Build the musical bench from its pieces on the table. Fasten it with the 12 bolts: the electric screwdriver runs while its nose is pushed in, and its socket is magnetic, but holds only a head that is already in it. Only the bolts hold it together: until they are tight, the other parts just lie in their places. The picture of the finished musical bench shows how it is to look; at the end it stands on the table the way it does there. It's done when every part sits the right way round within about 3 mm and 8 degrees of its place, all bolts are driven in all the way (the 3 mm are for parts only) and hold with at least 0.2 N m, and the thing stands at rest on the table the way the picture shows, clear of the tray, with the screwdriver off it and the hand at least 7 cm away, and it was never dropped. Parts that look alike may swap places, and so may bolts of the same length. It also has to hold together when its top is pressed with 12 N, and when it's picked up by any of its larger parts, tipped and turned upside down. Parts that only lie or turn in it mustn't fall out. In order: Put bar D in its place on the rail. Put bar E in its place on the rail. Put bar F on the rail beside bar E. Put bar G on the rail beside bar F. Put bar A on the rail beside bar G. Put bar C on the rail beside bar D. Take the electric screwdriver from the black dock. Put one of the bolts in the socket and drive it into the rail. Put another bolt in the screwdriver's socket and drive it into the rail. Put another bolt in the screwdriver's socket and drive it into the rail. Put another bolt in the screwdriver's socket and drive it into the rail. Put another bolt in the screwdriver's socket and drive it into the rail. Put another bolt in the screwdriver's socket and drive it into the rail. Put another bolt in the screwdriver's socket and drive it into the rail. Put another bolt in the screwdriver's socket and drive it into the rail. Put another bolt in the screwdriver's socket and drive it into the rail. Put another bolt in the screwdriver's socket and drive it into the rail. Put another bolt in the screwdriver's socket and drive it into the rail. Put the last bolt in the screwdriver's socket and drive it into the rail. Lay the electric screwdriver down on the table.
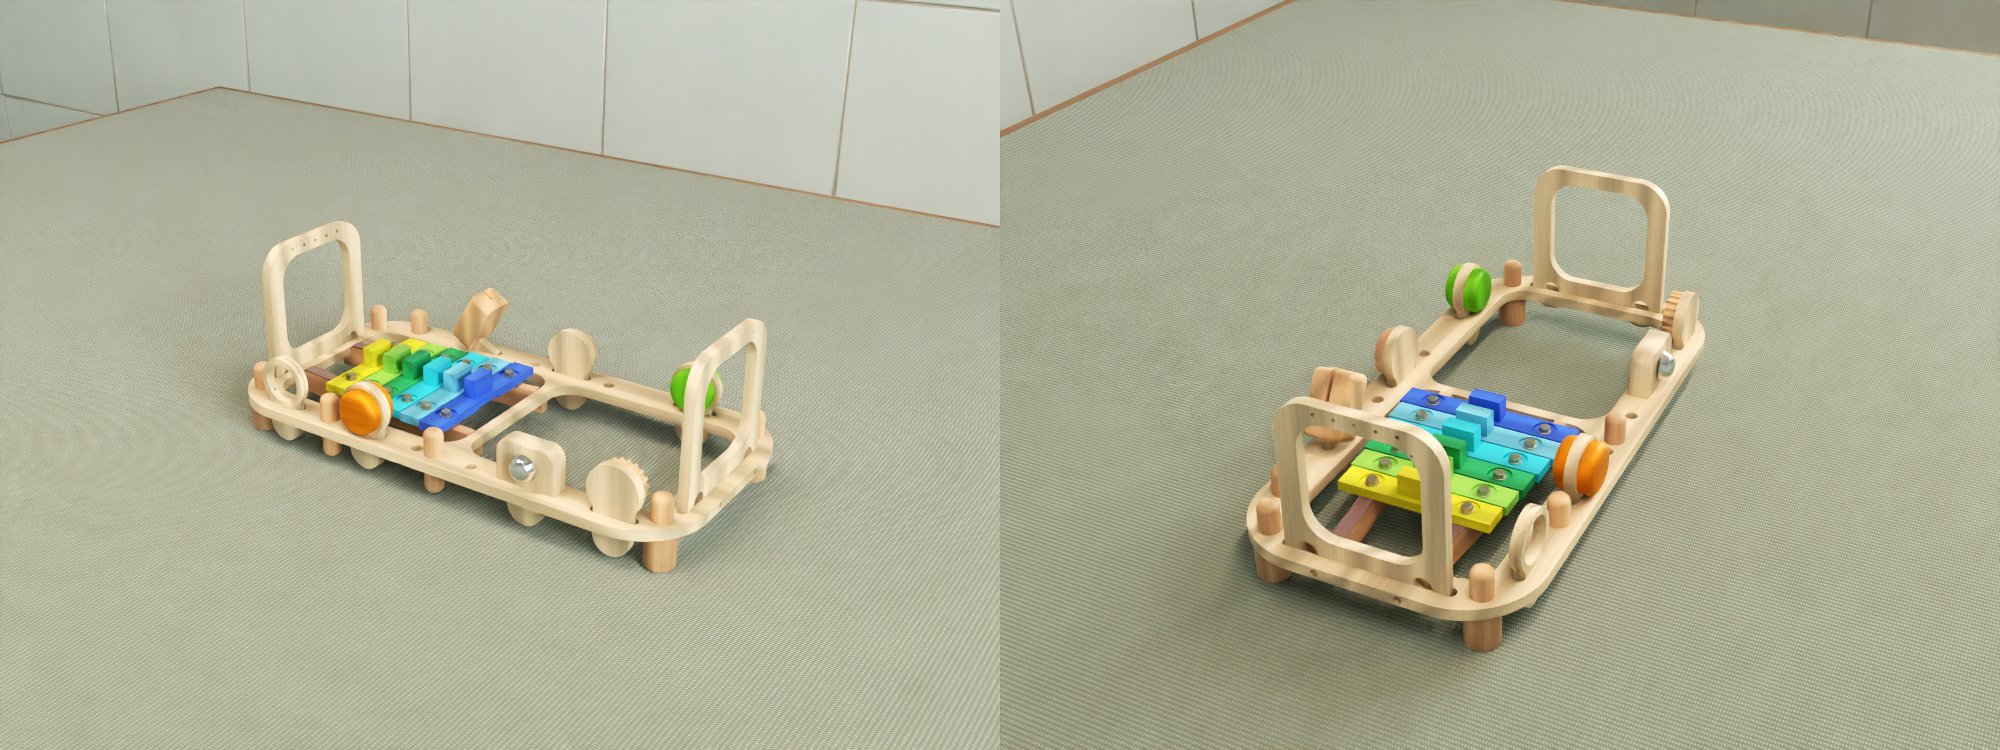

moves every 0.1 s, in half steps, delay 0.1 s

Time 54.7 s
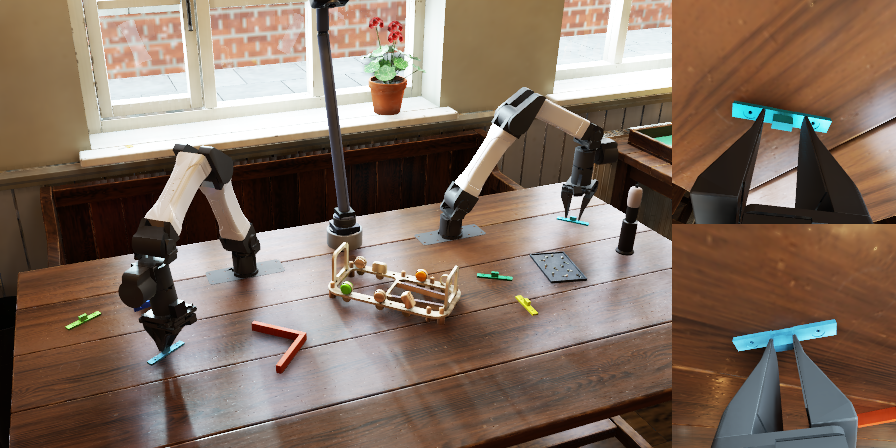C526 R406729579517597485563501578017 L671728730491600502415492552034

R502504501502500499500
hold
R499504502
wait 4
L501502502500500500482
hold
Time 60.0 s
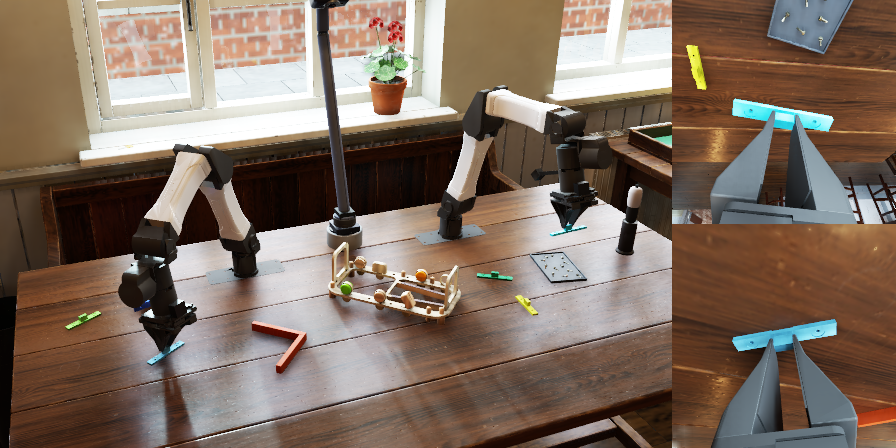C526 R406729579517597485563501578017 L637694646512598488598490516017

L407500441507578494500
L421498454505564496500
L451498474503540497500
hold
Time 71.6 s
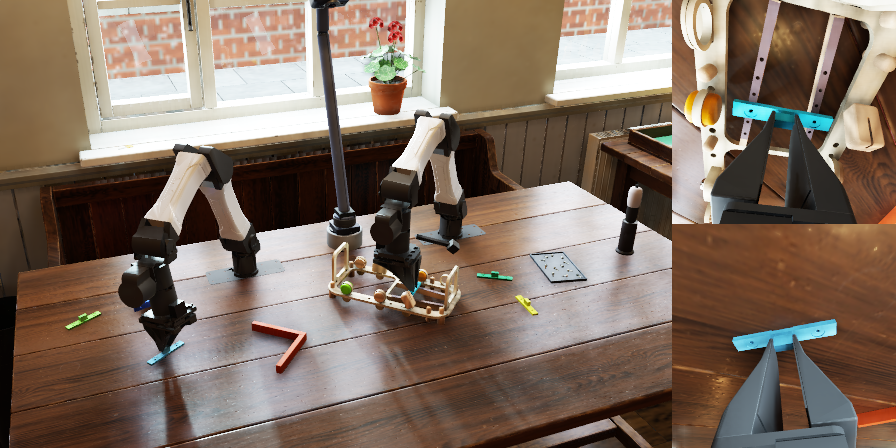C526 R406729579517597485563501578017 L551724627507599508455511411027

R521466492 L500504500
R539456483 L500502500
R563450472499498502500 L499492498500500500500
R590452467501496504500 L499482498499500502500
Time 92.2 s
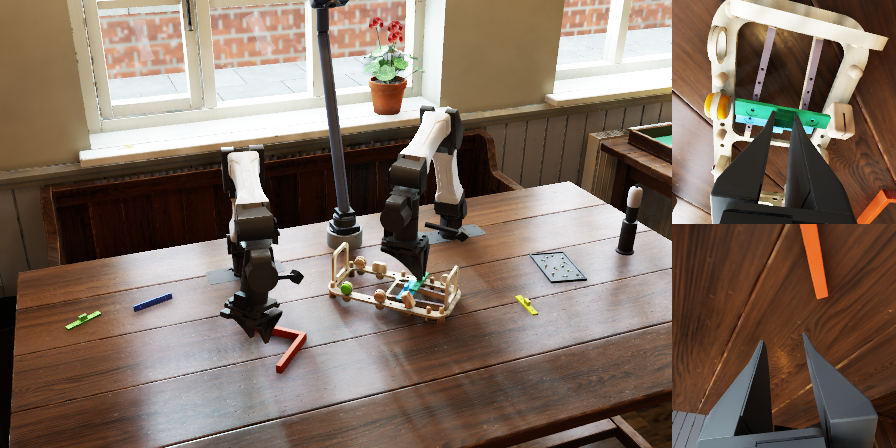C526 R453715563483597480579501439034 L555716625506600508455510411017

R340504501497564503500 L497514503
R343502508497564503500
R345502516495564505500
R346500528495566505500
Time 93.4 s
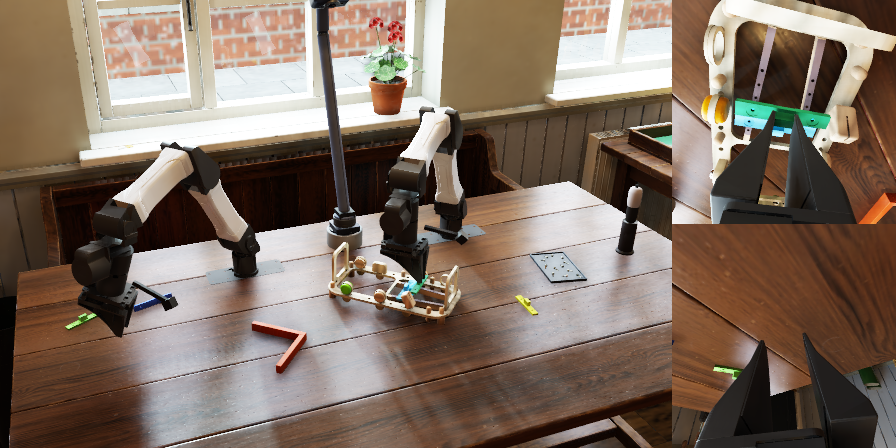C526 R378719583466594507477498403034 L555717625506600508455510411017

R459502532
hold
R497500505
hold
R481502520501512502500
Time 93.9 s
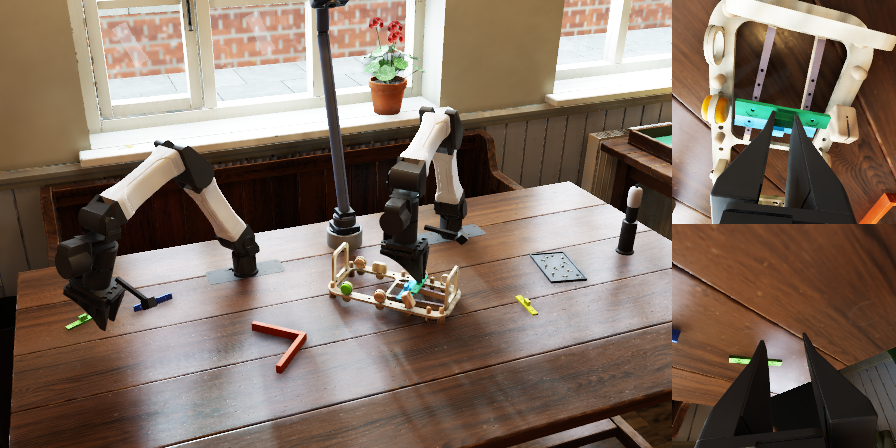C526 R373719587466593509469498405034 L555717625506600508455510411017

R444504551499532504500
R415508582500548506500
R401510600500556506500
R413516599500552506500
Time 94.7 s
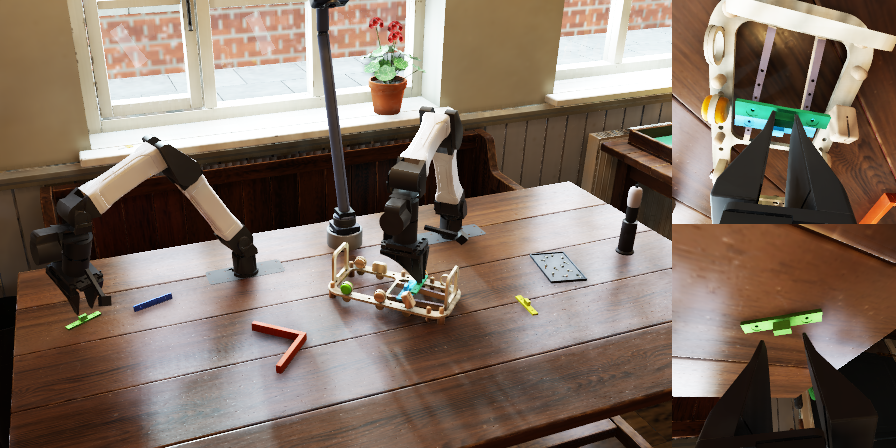C526 R351723610468592523432495427034 L555717625506600508455510411017

hold
hold
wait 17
R500506500
R499512496502500501500 L498508501
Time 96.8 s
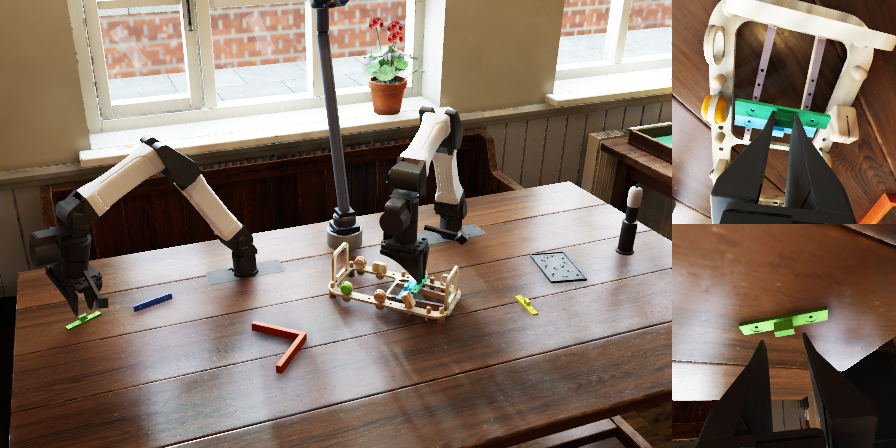C526 R351724610468592524431495428034 L555717625506600508455510411017

R499518498504500501500 L498514501502500501500
R500526500505500503500 L499522502501498502500
R502526499 L499526502
R502524499 L499530504501498502500
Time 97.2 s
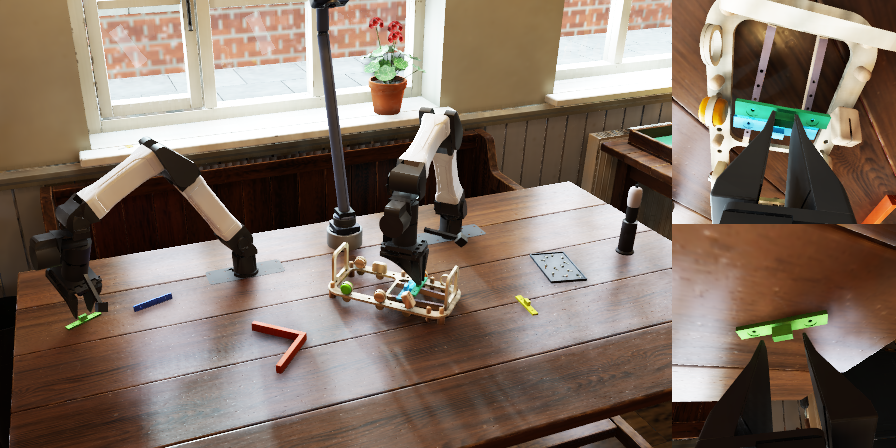C526 R350727610467591525431495428034 L555720625505600508455510411017

R500518500 L499526502
L495522504
R502508499502500499482 L494516502
L498512501502500499500
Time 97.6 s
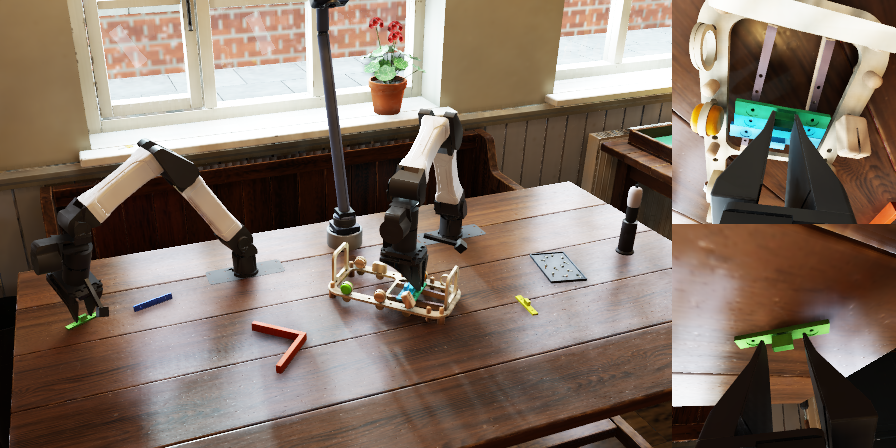C526 R350729610467591525431495428034 L554723626504600508456509411017

L499510502
R502506499502500499497
hold
hold
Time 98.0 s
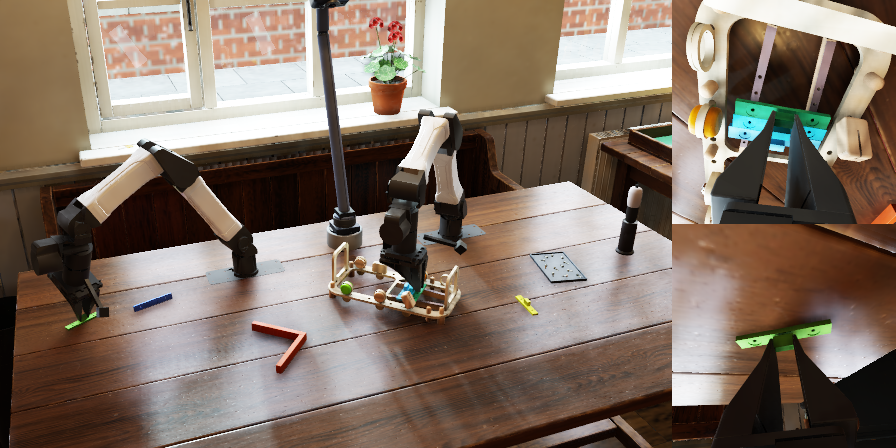C526 R350729610466591526431495428017 L554723626505600508456509411017

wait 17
L499508502500502500500
hold
L500508500
L500508500502502499500
hold
hold
hold
hold
hold
hold
hold
hold
hold
L499508502
hold
L501508502
hold
hold
hold
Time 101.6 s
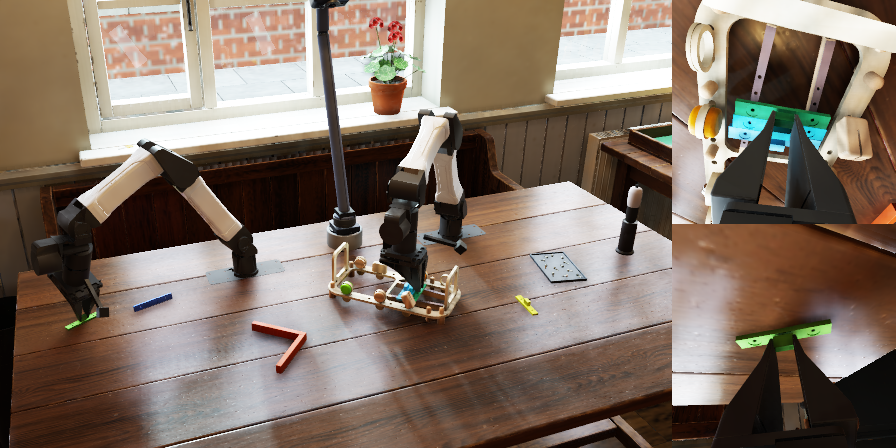C526 R350729610466591526431495428017 L554723626505600508455509411017

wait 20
R502504499 L501508502502502499510
R501494498500498500500
R503482495498496501500
R511466480498492499500
R522450461496484499500
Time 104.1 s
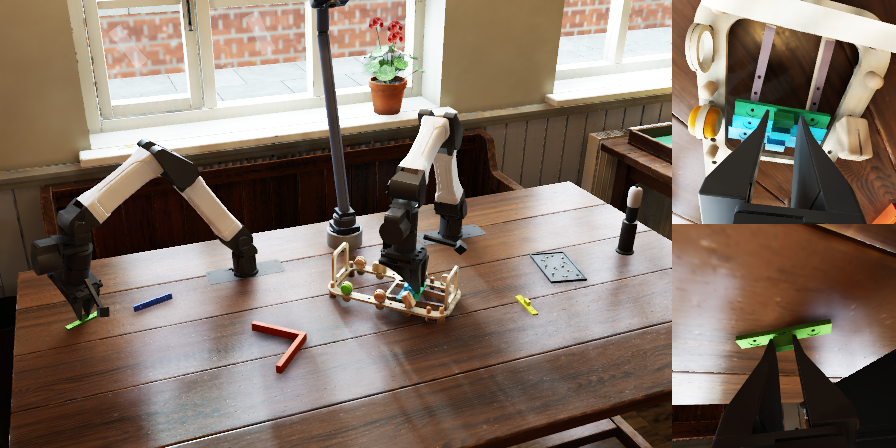C526 R351728610467591525432495427017 L554723626505600508455509411027

R536438436496474499500 L499500502
R550438420496464499500 L500488500500500500500
R565444411495458497500 L504472499498498501500
R575454413497454497500 L505454495496496501507
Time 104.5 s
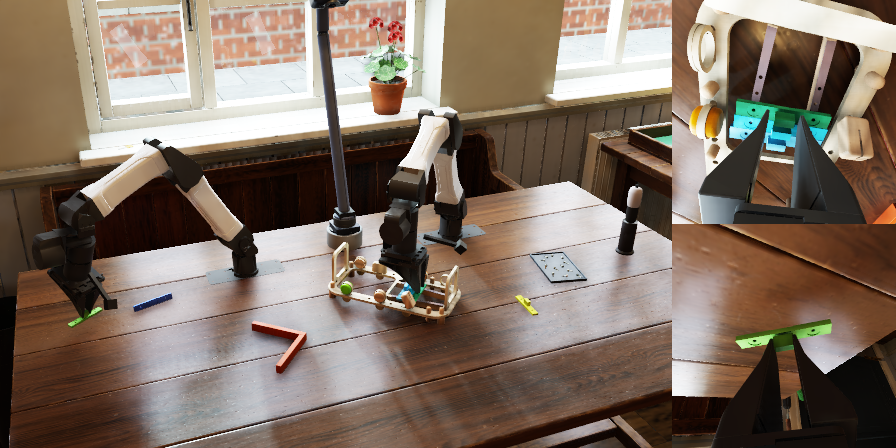C526 R357719599465592518444495417017 L555723626505600508455510411027

R586466412497452497500 L516430489490492503500
R591476408497450497500 L533412483485486504500
R598480406497448497500 L562406477479478506500
R603482407498446499500 L586412472476472504500
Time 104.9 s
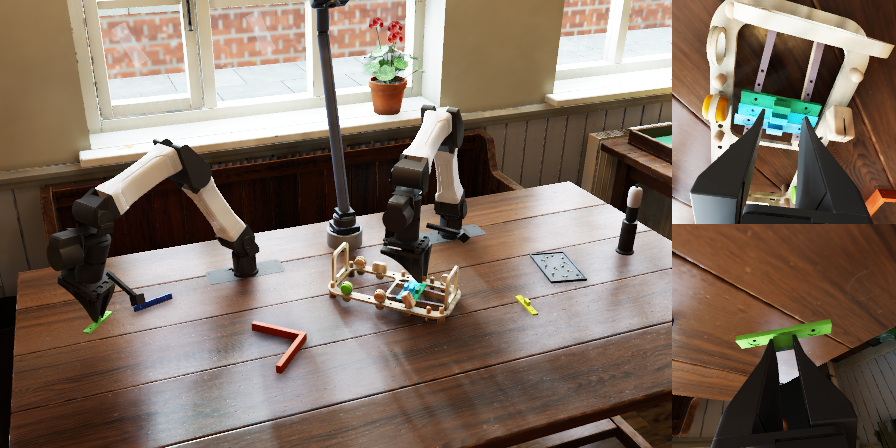C526 R372715584463593507470495405017 L558712624503600503460504408034

R607486416498446499500 L603440474482466503500
R613492427499446498500 L610470476490462501500
R621496433501446498500 L622504485499460498500
R624496437501446498500 L630526491504458499500
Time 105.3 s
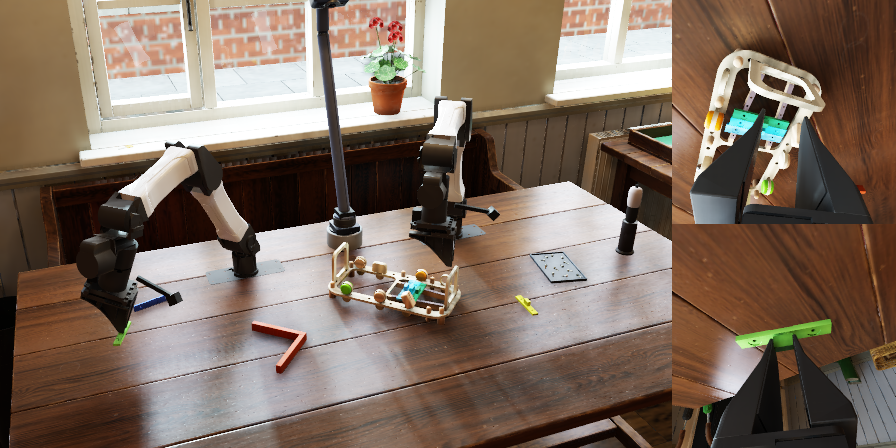C526 R391713570464593494501494400017 L575703619501600494479495402034

R628494444499444498500 L632546498510458499500
R630492451499446498500 L631562507515458502500
R631490457499446498500 L626578519519460503500
R633490463499446498500 L618588529519462503500
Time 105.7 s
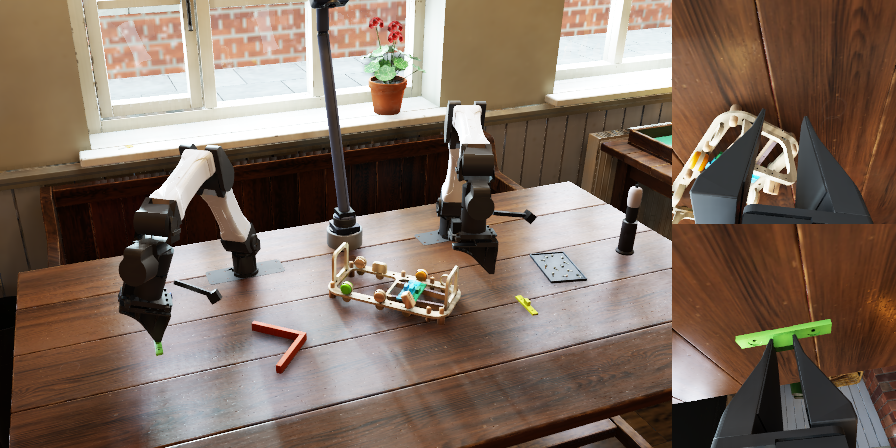C526 R413712561469594484533495406017 L597710619502600500504499400034

R633490469500444500500 L602584530518468503500
R633494478500446500500 L579570522513474503500
R635496485500446500500 L553552512509482502500
R636498495499446498500 L529536508
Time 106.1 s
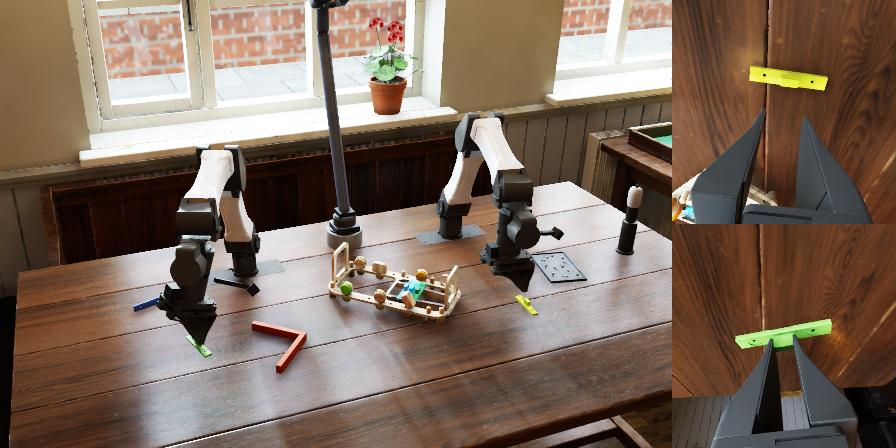C526 R436710556477594474562494421017 L613723623500600509523509403034

R635498502499446498500 L512524505
R637494508500446500500 L503514503
R634492513498446501500
R635488516498446501500
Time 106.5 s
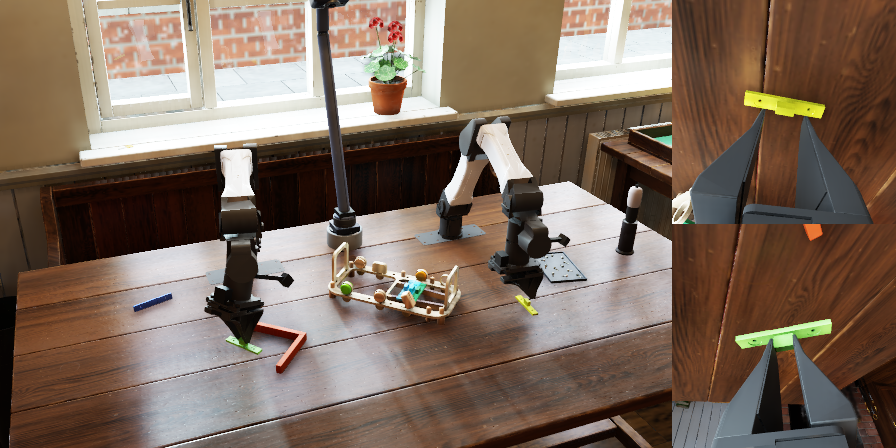C526 R459710557487594468583493445017 L616725624500599511525510404034

R635490523498446499500
R637488528498444499500
R635490539498444501500
R631488545498446501500
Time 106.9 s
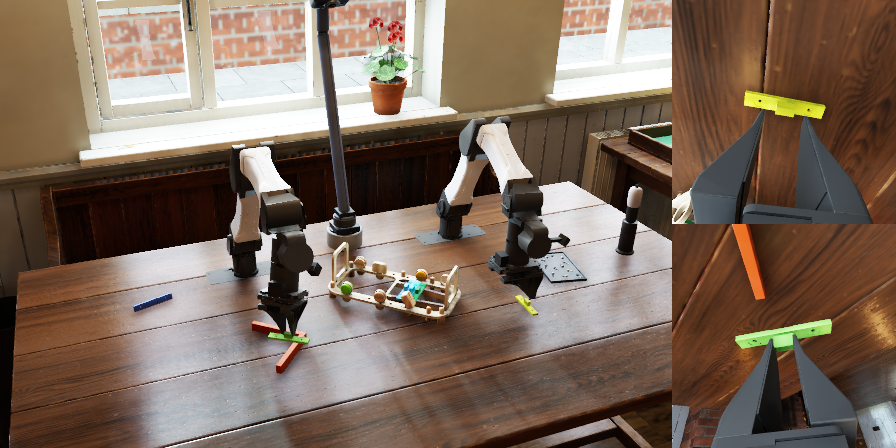C526 R482708561498594465596492475017 L616725624500599511525510404034

R627490554498446501500
R622492559498446499500
R618494567498446501500
R617492569496446499500
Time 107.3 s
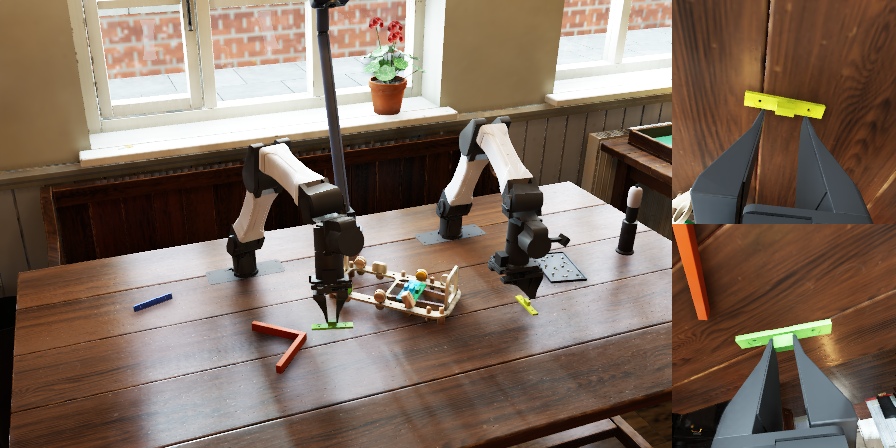C526 R501706569508593464600492502017 L616725624500599511525510404034

R614490574496446499500
R609488580496448499500
R604486589496448499500
R595488596496450499500
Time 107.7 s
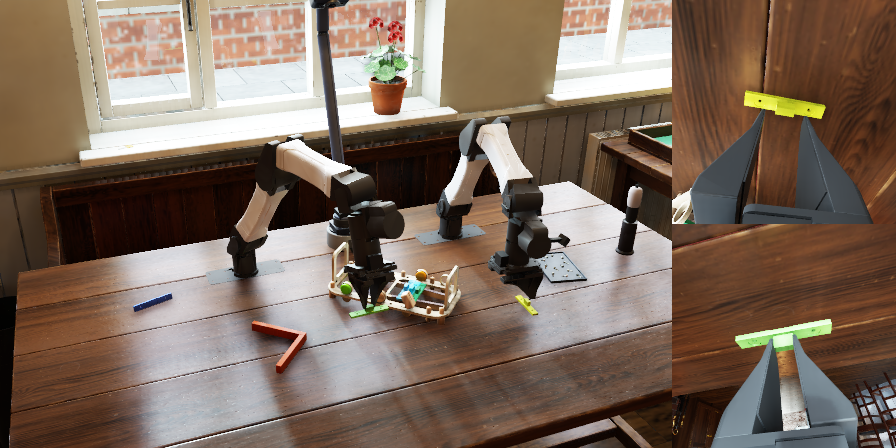C526 R521705582520592467594492534017 L616725624500599511525510404034

R568494572498462499500
hold
hold
hold
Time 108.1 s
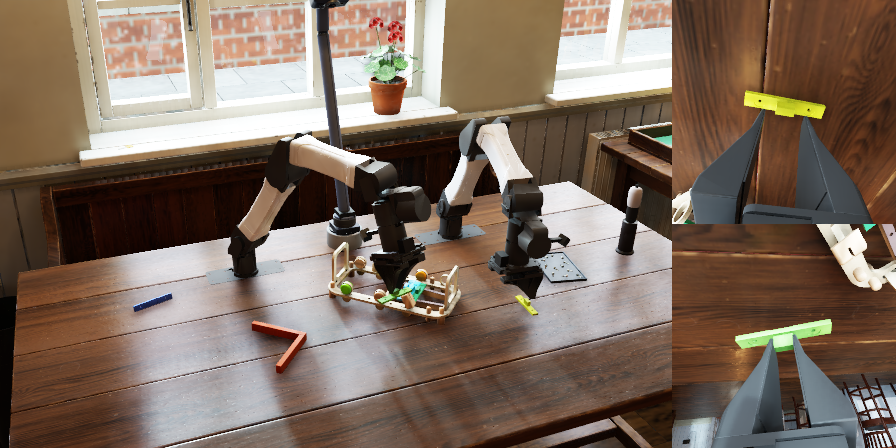C526 R534704595527592471583493555017 L616725624500599511525510404034

hold
R508494508498496499500
R532492535498480499500
R559490563497466497500
R577488589495454497500
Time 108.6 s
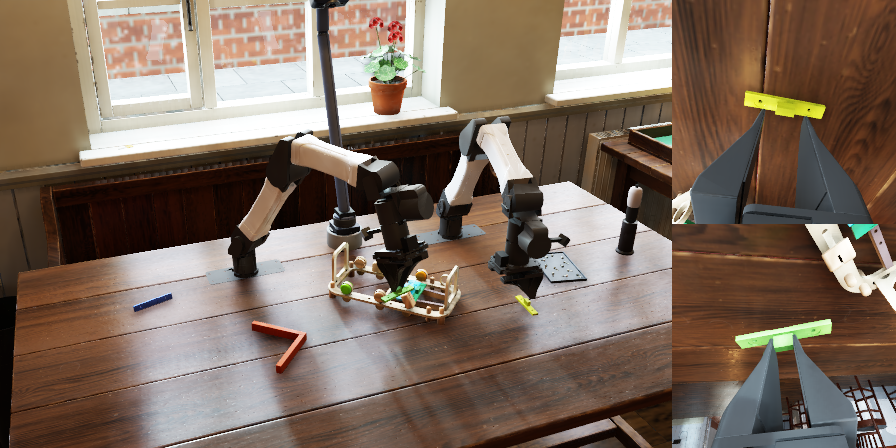C526 R538703600530591473578493562017 L616726624500599511525510404034

R578492601495452497500
R569504605495452497500
R557518600495454497500
R544536585496462499500
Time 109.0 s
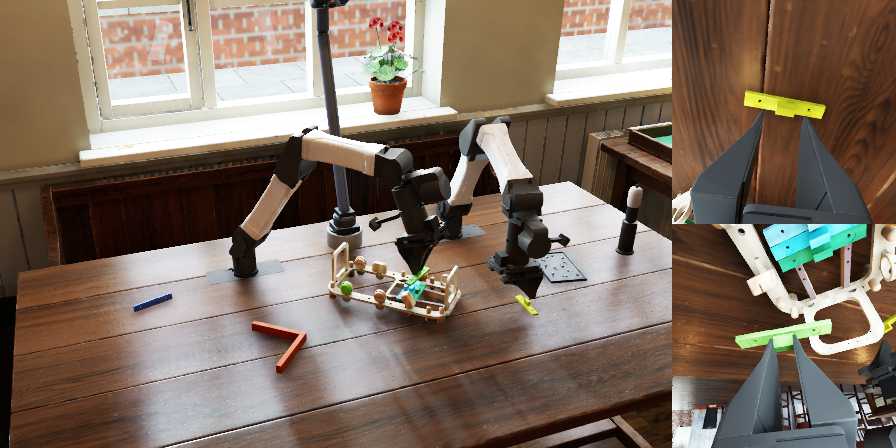C526 R550703618539590480557494582017 L616725624500599511525510404034

R531546566498470499500
R520548542
R509546525499490498500
R503538512
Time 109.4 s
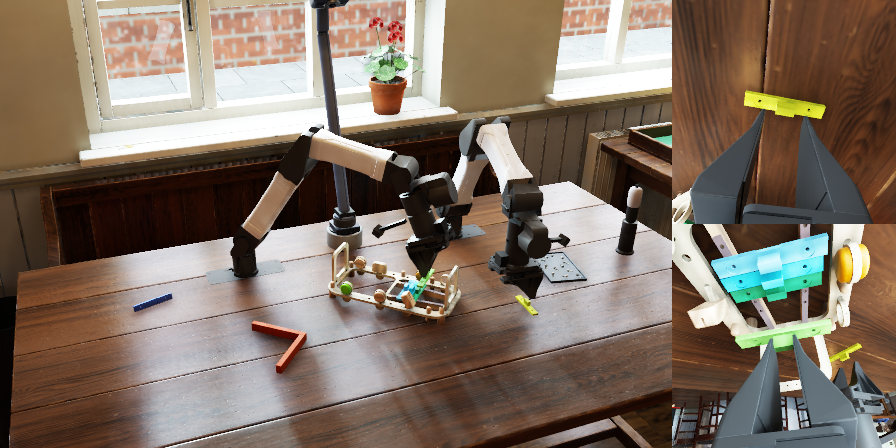C526 R554712626541590484546495589017 L616726624500599511525510404034

R502526506
R501512502
hold
hold
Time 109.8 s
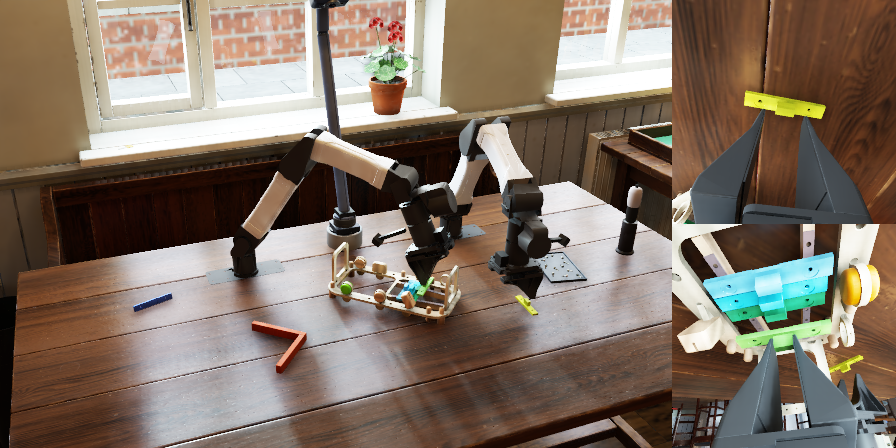C526 R554716627541590484546495589017 L616726624500599511525510404034

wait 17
R501500502 L500512500
R501508502500500500500 L500518500501500502500
R500514500 L500524500
R500520494501502498500 L499530498
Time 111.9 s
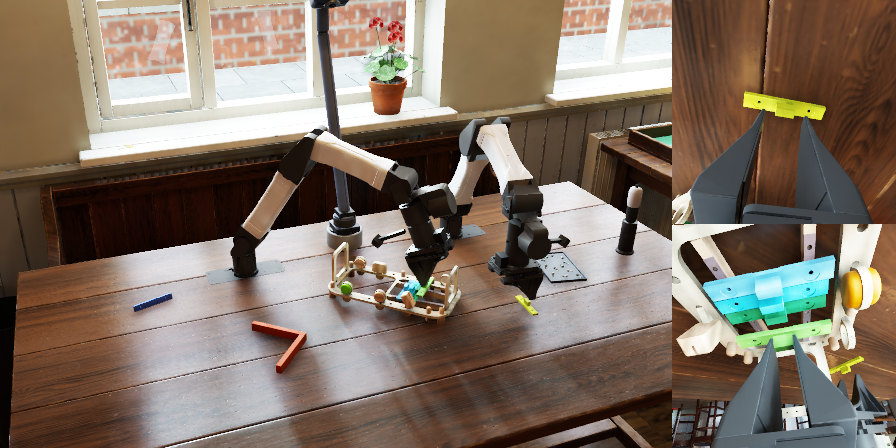C526 R554718627540590484546495589017 L616727623500599511525510404034

R499524496 L500530500
R497524497 L499524502
L501514504501500502500
R498506499
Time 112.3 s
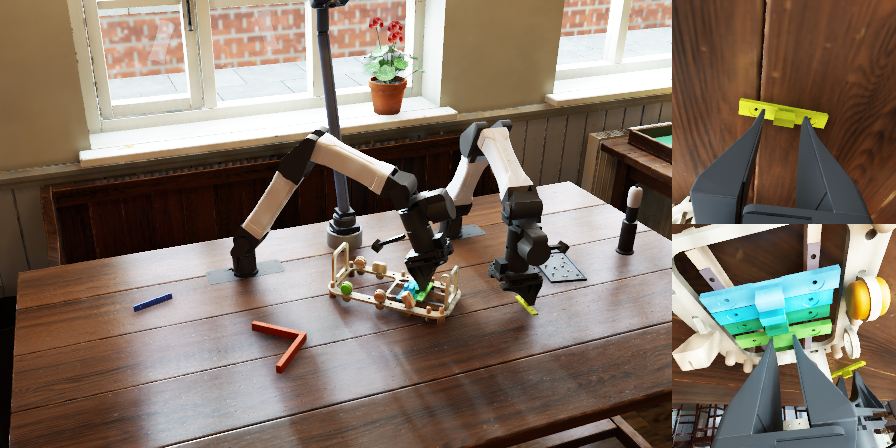C526 R554721626541590485546494588017 L616730623499599510525510404034

hold
L501506502502500501482
R499502498
hold
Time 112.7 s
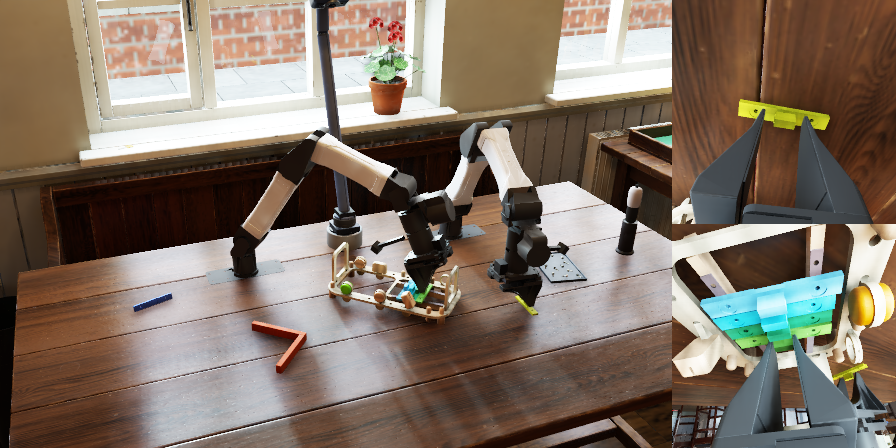C526 R554721626541590485546494588017 L616731623499599511525511404017

L500504500500500500497
hold
hold
L501506504
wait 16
R499502498
R501504498498500501500
R502502499
R501502498
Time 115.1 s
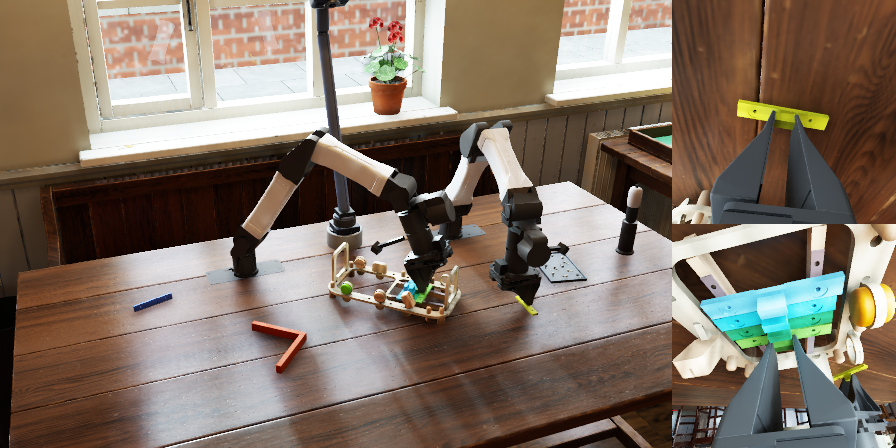C526 R554722626541590484546495589017 L616731623499599510525510404017

hold
hold
hold
hold
hold
hold
hold
hold
hold
hold
R502504499
R501504498502500499500
R501504496
hold
hold
R501504498
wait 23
R501504498500500500510 L499500502
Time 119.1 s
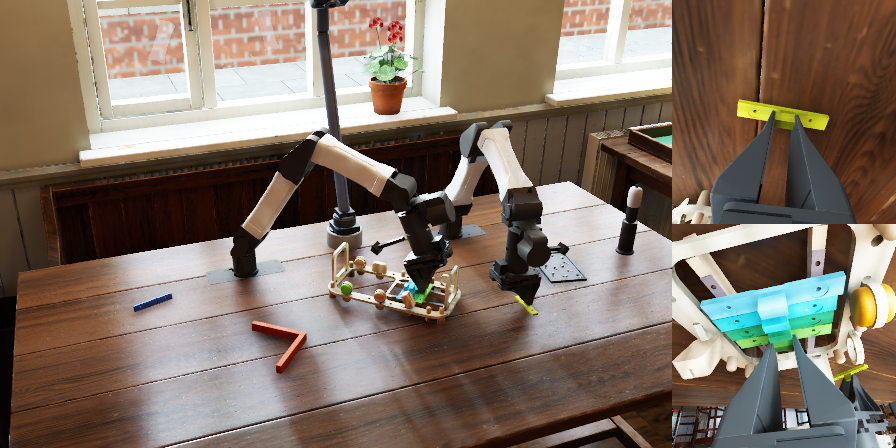C526 R554722626541590485546494588017 L616731623499599510525510404017

L494490502500502500500
L494482502500502500500
L496482499498502501500
R501500498
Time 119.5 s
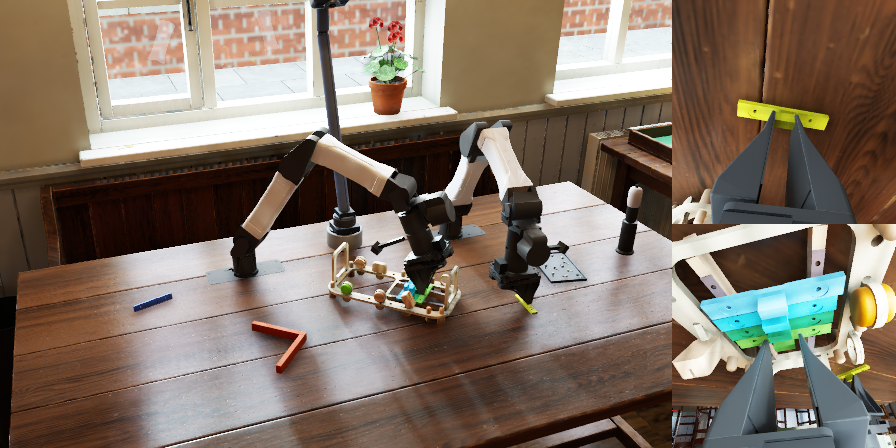C526 R554722626541590485546494588027 L615730624499599511524511404017

R501492498499500498500
R499480496 L492484494498504499500
R495464497 L480464489496508499500
R489446491500500500507 L466444482493514498500
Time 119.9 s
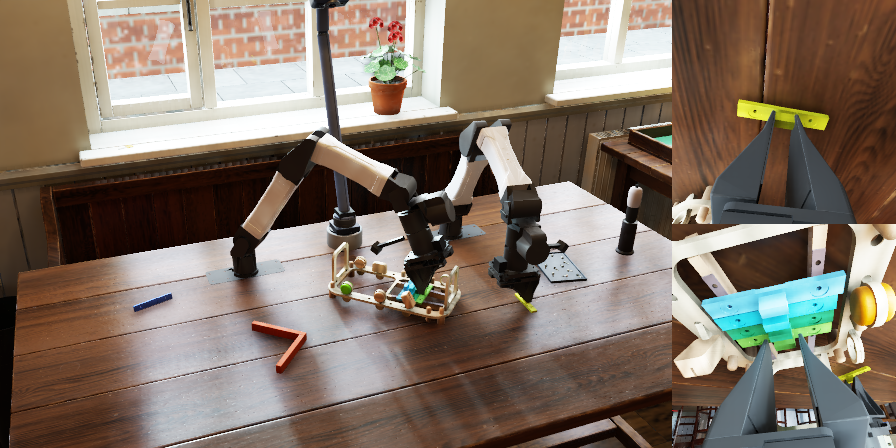C526 R553720626541590485546494588027 L614728623499599510522510403017

R481432476 L449426475491522496500
R467430457496502501500 L434418473489528497500
R446442434495506504500 L421414478487530497500
R425458417496508507500 L415414486485532498500
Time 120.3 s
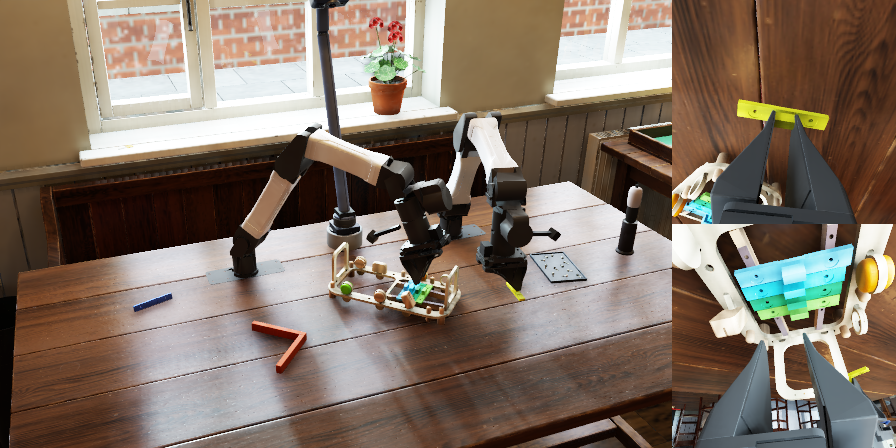C526 R549711621540590484547495588034 L606718619502600505510505401017

R407478405496508509500 L409416492482532497500
R394492401495510512500 L407420495481534497500
R384500404495510512500 L407424495479534498500
R375502410497510513500 L408426497479536498500
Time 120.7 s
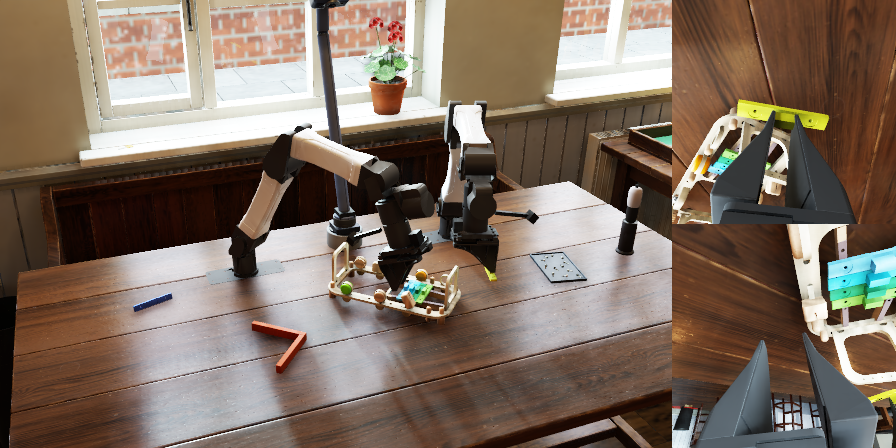C526 R531708602532592478553502585034 L588704617503600493488494401017

R367502419497510513500 L406434505483536499500
R364502428499510513500 L406452512491536498500
R360502435499510513500 L407484516504534499500
R357504440499510513500 L416520519514532498500
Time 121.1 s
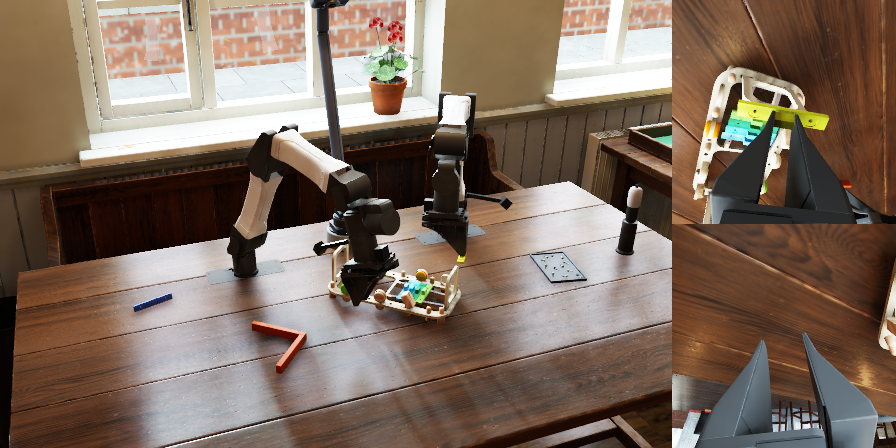C526 R508709588523594475558507581034 L572696619501599488467488406017

R356506446501510512500 L431556521524526496500
R353506456503510512500 L449578516527520493500
R348506468503510512500 L466586512527512493500
R347506478503510512500 L477582508524508496500
